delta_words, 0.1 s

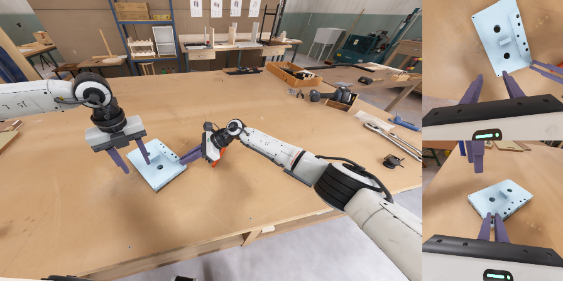R -115 461 372, -79 61 -3, -3 1 100, 11. L -251 385 293, 0 100 0, 85 0 53, 58. Base. Camera 524, 0 68 73, 100 0 0

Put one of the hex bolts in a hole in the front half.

R left 3 down 5 away 4 tipaway 0 close 4 L right 0 B500500500
